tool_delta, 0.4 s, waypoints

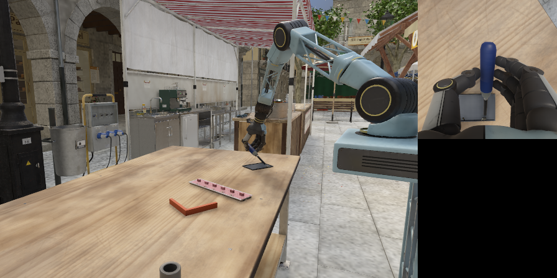R 257 329 1670, -18 92 36, 90 0 44, 25, tips 0 -26 175, 30 23 178, 0 23 178, -30 23 178. Base. Camera 1177, 0 16 99, 100 0 0

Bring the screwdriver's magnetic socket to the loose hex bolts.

R492411494513499468485t500524490i500486495m500488496r500487496 B500500500
